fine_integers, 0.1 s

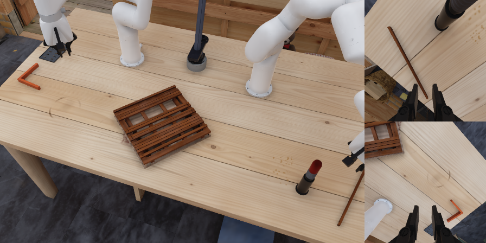R 400 -429 300, 0 0 -100, 64 -77 0, 24. L 461 722 151, 0 0 -100, -67 -74 1, 26. Camera 1209 348 1122, -59 -21 -78, -32 95 -1
40026,-42877,29968,29485,10733,-54,2405,46054,72229,15075,29283,-11221,-39,2646

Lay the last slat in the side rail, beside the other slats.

40018,-42868,29958,29490,10731,-56,2404,46478,76676,12133,30182,-8650,45,2646
